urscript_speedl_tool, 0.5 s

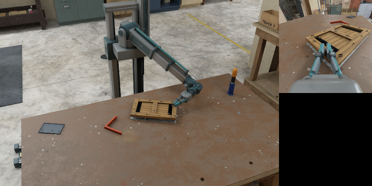R 235 1150 1539, -76 15 -64, -65 -2 76, 6. Base. Camera 1209, -1 56 83, 100 2 0

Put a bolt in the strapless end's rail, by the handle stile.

speedl(in_tool([-0.001, 0.000, 0.000, 0.00, 0.00, 0.00]), a=5)
rq_move(200)
set_base([0.000, 0.000, 0.000])
